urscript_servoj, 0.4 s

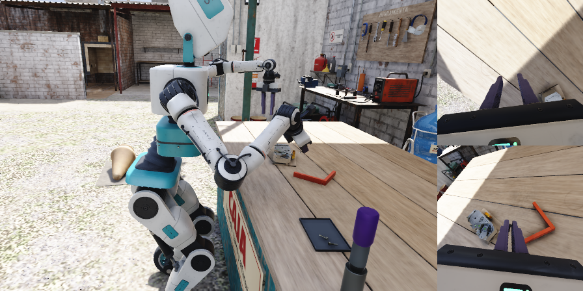R joints 40 40 -34 113 -116 69 34, 537 -90 123, 47 60 -64, 37 -80 -48, 8. L joints 115 65 -108 90 -82 93 78, 478 417 166, 5 2 -100, 81 -59 3, 39. Torso joints 271. Base. Camera 166 -1172 479, 2 95 -31, 100 -2 3
servoj([0.6935, 0.6939, -0.5874, 1.9780, -2.0200, 1.1961, 0.5941]) # right
rq_move(239) # right
servoj([2.0157, 1.1377, -1.8851, 1.5755, -1.4242, 1.6269, 1.3587]) # left
rq_move(178) # left
set_torso([0.271])
set_base([0.000, 0.000, 0.0000])

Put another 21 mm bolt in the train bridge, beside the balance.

servoj([0.6883, 0.5644, -0.7746, 2.0068, -2.2641, 0.9808, 0.2207]) # right
rq_move(255) # right
set_base([0.000, 0.000, 0.0002])
